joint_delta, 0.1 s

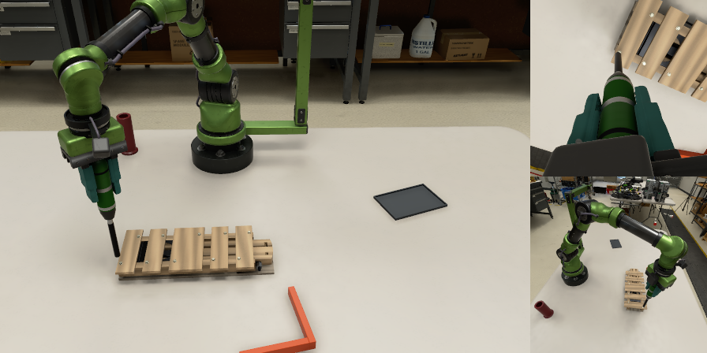R joints 15 31 -10 70 -24 95 90, 458 -180 219, 0 -1 -100, -60 80 0, 31. Camera 1177 86 723, -83 2 -56, 3 100 0

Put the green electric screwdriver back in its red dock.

R506465494509483535470469
